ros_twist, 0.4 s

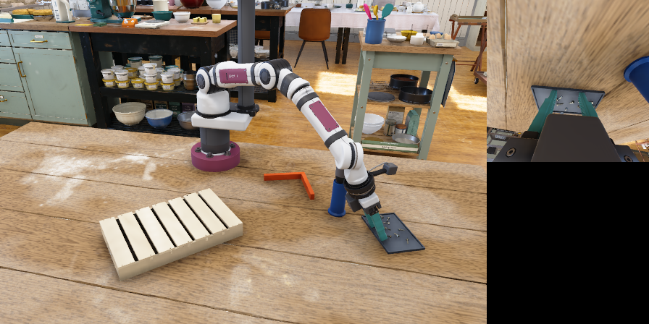R 299 519 779, -17 41 -90, -92 -38 0, 43. Camera 1113 360 1376, -86 -20 -47, -23 97 0

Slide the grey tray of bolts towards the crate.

twist: {linear: {x: 0.044, y: -0.075, z: 0.002}, angular: {x: -0.13, y: -0.07, z: 0.01}}
gripper: {position: 0.043}
